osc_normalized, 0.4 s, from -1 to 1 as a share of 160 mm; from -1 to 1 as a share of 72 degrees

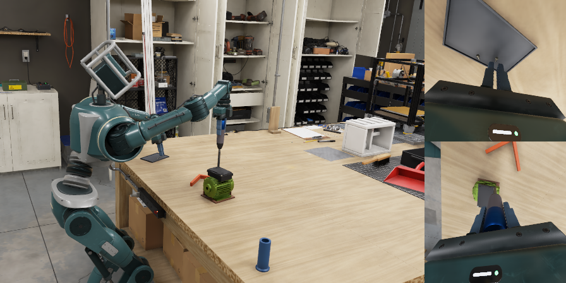R 549 -132 303, 0 0 -100, 82 58 0, 35. L 489 431 28, 18 -17 -97, 68 73 0, 8. Base. Camera -415 -1737 795, 48 83 -28, 87 -48 6

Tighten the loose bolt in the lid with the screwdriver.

[0.000, 0.000, 0.000, 0.000, 0.000, 0.000, 1.00, 0.000, 0.000, 0.000, 0.000, 0.000, 0.000, 0.83, 0.000, 0.000, 0.000]
